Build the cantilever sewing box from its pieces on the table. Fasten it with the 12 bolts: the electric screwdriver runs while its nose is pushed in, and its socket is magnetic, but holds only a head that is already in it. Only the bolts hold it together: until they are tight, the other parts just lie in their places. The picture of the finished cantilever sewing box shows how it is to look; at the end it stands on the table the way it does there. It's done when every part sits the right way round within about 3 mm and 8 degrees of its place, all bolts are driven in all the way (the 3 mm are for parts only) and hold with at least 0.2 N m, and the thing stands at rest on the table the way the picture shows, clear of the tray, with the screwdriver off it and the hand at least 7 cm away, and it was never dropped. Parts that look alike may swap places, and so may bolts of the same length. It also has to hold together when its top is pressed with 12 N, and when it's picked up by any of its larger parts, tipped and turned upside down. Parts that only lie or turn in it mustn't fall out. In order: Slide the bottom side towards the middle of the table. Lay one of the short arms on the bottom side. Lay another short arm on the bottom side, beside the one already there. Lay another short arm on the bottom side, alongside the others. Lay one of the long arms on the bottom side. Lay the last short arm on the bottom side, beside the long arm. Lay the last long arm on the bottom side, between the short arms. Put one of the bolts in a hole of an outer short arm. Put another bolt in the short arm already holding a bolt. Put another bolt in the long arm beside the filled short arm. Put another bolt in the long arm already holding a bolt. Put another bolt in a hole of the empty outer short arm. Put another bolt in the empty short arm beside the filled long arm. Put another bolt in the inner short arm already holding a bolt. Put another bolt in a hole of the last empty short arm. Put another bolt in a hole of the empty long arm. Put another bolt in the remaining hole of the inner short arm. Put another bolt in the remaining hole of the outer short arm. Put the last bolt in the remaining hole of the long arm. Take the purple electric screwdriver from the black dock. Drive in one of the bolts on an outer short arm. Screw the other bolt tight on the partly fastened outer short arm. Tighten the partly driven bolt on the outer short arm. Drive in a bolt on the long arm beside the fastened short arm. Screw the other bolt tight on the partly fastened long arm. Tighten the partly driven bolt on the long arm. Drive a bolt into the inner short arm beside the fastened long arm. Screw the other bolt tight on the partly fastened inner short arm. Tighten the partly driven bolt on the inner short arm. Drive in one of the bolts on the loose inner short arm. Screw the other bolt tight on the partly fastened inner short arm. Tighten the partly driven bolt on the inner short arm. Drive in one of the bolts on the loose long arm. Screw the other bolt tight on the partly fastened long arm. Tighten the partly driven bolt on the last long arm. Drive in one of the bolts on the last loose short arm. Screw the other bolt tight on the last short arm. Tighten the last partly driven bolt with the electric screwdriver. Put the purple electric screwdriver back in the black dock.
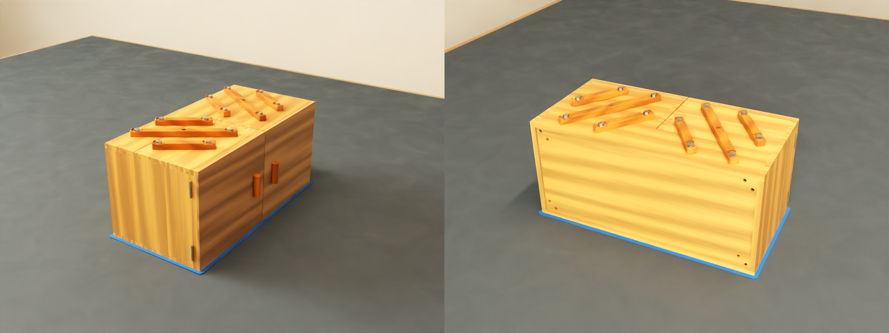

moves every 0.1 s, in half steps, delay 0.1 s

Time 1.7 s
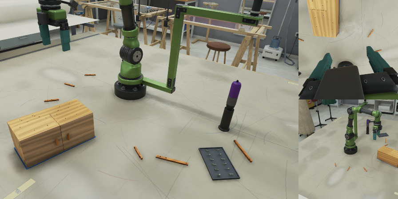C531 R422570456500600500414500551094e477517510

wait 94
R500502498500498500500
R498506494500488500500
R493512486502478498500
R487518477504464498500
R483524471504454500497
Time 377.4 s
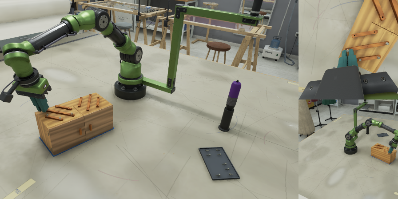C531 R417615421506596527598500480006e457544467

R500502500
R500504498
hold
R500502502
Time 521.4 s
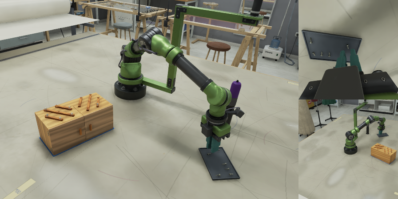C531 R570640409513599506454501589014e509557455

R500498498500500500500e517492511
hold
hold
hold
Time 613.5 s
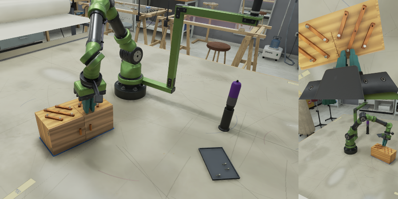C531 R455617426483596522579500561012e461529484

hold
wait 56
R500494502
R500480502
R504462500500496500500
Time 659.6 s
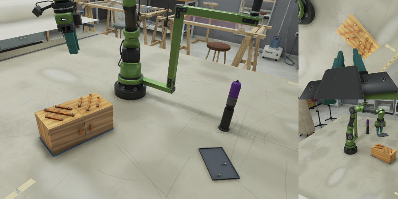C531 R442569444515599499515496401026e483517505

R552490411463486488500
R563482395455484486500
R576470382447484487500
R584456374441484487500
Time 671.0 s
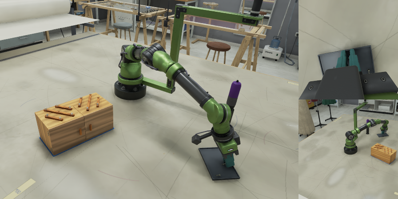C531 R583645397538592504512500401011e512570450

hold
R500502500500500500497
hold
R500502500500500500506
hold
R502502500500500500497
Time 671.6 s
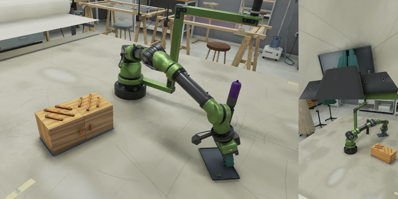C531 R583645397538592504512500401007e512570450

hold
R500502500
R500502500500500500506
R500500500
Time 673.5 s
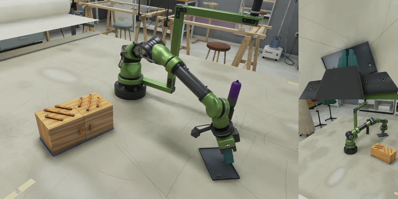C531 R582642397538592497491500400006e510563452

R490498504500566500500
R490498504500566502500
R486498505500564502500
R484498507500564500500e524474531
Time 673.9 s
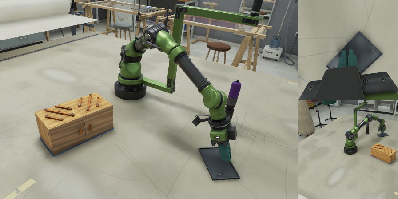C531 R580641398532593480447500415006e514553460

R484498507500566500500e515482523
R486500507500566500500e519490519
R484498507500566500500e523494519
R482500509502566500500e521498515
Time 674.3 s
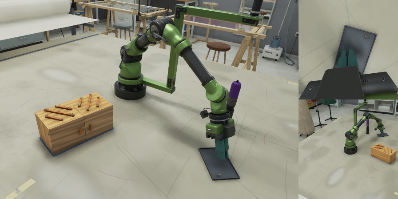C531 R577641399519593467414500449006e519548465

R482500507500566500500e516502509
R484500507500566500500e512508501
R487500511500566500500e510514495
R485500511500566500500e510516492
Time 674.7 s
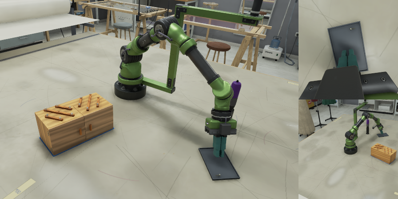C531 R573641401502593463400500495006e522549467

R483500511500566500500e510518492
R483500513500566500500e509522490
R487498515500566500500e509524488
R487500517500566500500e507528486
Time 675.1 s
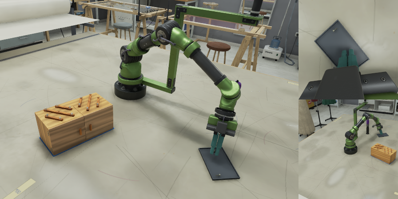C531 R570641403484593466409500542006e524553465

R487502515500564500500e503532482
R487504515500562500500e499534478
R489510513500550500500e497534478
R492518508500534500500e497532482
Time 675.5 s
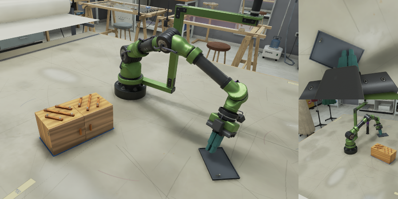C531 R567641407471593478439500579006e525559462

R496518504500520500500
R498512502e495514490
R500508500
R500506498
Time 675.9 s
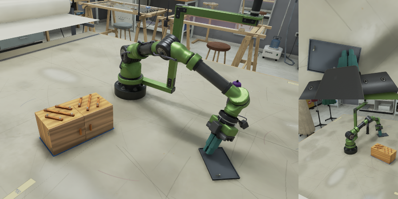C531 R566644408467593483454500589006e524564459

R500506500e494508492
hold
R500504500
R500502500500500500515e494508492
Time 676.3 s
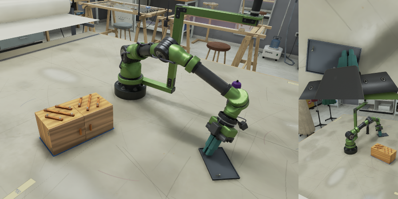C531 R566645408467593483454500589006e523565457

R500504500500500500506
hold
hold
R498504500500500500496
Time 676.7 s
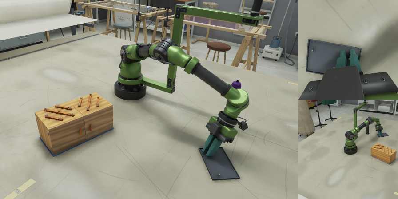C531 R566645408467593483454500589019e522566456

hold
hold
hold
hold
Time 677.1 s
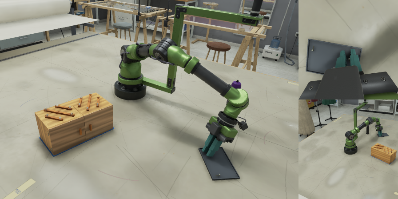C531 R566645408467593483454500589015e522566456

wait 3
R498502500500500500503
R498502500500500500503
R500504500500500500503
R500504500500500502503
R500504502500500502496
R498504502
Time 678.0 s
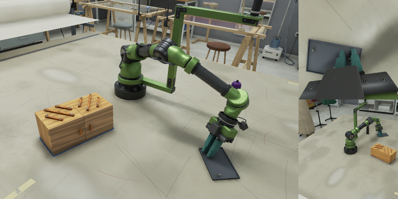C531 R566645408467593483454500589017e522566456

hold
hold
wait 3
R500502500
R498490502
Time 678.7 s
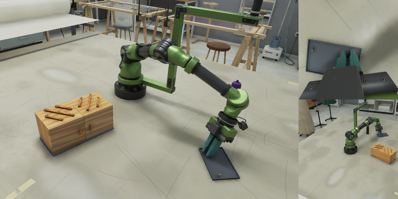C531 R566645408467593483454500589013e522566456

R496472504500500498505
R491444510502500496500
R485420521502500496504
R479408529502500496500
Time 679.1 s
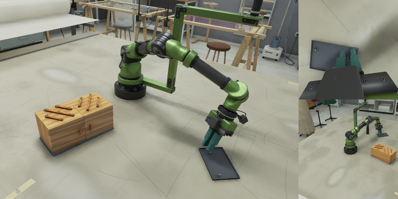C531 R564637410469594483454500589018e520562457

R476408535504500496500
R474410539506500496500e453436526
R474410541504500494503
R474410543504502494500
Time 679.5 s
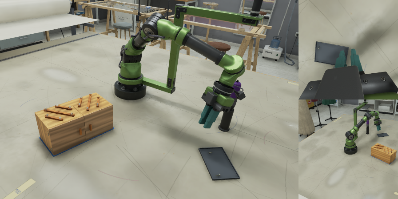C531 R559618417472595485453500588017e511547463

R472412541504502494505
R472412541506500494500
R472410539506500496500
R472412539504500496500e466460546
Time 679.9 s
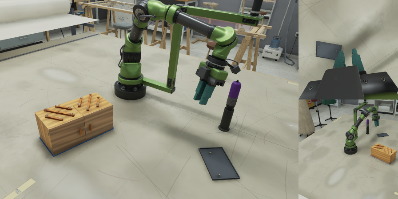C531 R553599426477597488453500589022e502534472

R474414537504500494503
R476416535504500494500
R478416533504500496500
R481430529504500496500
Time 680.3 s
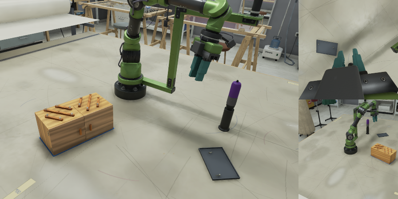C531 R548580434482598490453501588025e495525483

R487448523
R493470514
R496490506502500500504
hold
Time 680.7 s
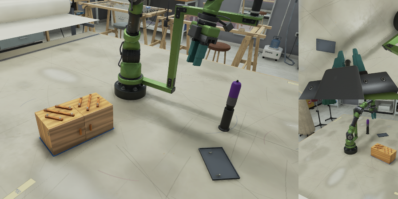C531 R546570438483598491453500588025e494522490

hold
R502500500
R502500500500502500504
R500500500500502500497
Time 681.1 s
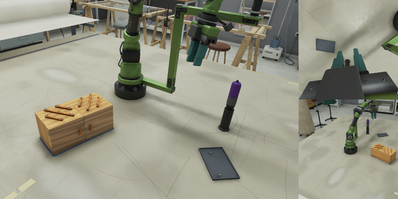C531 R546570439484598492453500588029e494522490

hold
hold
R500500500498498500507
hold
R500500500500500500500
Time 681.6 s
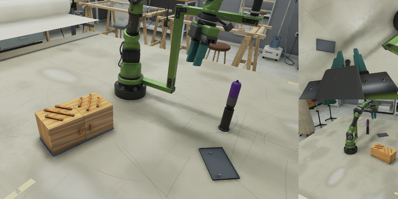C531 R546571439483598491453500588028e494522490

hold
hold
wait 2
R500502500502500498500
R500506502506500494500
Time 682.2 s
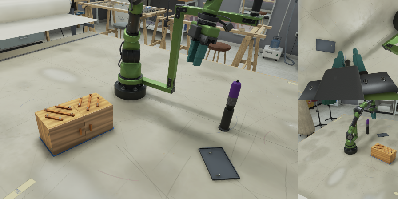C531 R546571438484598492454500589026e494522490

R500510506513498487500
R500514508521496479500e473502489
R503514510525496471500
R505510510526498463500
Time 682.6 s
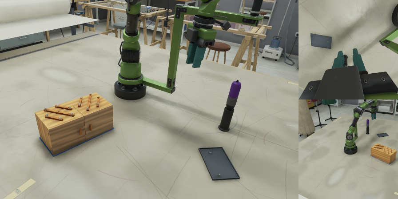C531 R546573440496600503452496587026e491522489

R508500510526500457500e456502496
R508490508524504455500
R510482503518506457500
R510478501514506461500e462502504
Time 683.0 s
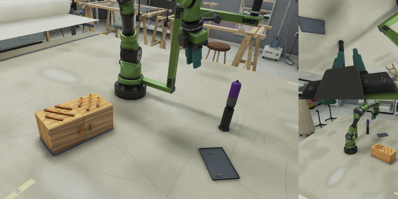C531 R547572442526594520451496587026e482523488

R508478500510504467500
R504484498507504478500
R502490498503502488500
hold
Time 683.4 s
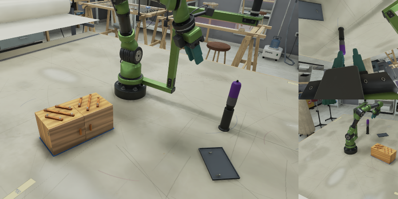C531 R549568441546585524453500589026e476523489

hold
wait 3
R500504498
R504518494502500498500
R509532488504500494500
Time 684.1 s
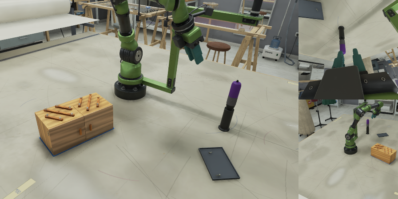C531 R549569441547585524453500588026e475523489

R513540483504500492500
R513544479504500492500
R515546479504500492500
R513548479505502490500
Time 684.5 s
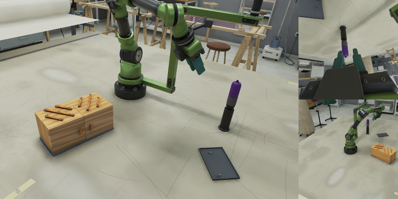C531 R552577437551581527453500588026e474526483

R513548479505502490500
R513546479504500492500
R513544481504500492500e488530463
R513542483503500490500
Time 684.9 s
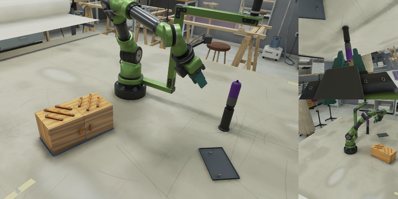C531 R555587433557577530453500588026e472531475

R511544481503500490500
R513544479504500492500
R515544479506500492500
R515546479505500490500
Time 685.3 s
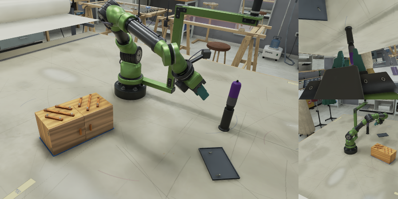C531 R557597429562572532453500588026e471538467

R513546479503500490500
R513546479504502492500
R513546479504502492500
R513548477506500492500
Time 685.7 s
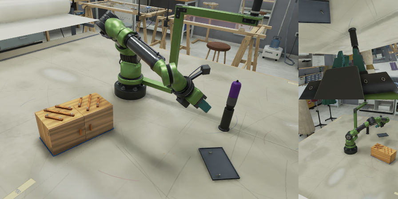C531 R560607424567566535454500589026e471547460

R513548477505500490500
R515546479503500490500e500552470
R515546479504500492500
R515546479504500492500
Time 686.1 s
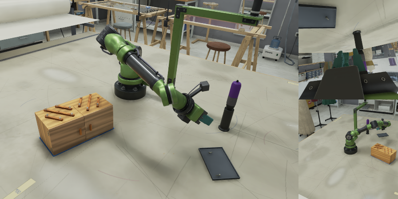C531 R563617420571560537453500589026e471557453

R513548479504500492500
R513546479505502490500
R515546479505502490500
R515546479504500492500
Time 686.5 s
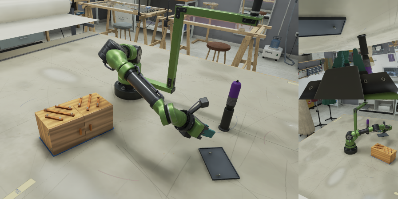C531 R566627415575553539454500589026e474568447

R515546479504500492500
R513544479504500492500
R511540483504500492500
R509532488504500494500
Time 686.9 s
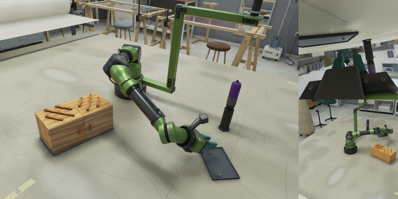C531 R569637411578548541453500588026e478580444

R506518494502502496500
hold
hold
hold
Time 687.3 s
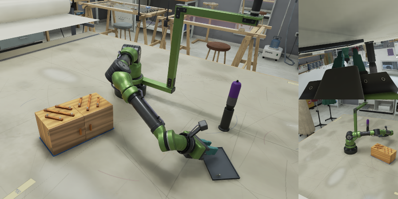C531 R570640410579545541454500589026e480585443

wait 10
R500500500500500500486
R500502502500498500500
R500502502500496500500
R500504502500496500500
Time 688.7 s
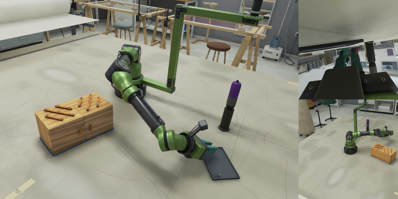C531 R570640410579545542453500588012e480585443

R500504502
R500506502
hold
R498506500
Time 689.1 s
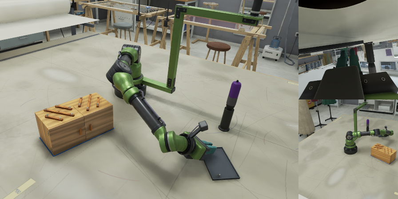C531 R570641410578545543452500588012e481586443

R498506500
R500506500
R500506500
R500508502
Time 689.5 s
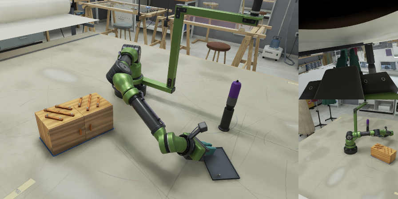C531 R570642410578545543452500588012e481587443

R500508500
R500506500
R500504500
hold
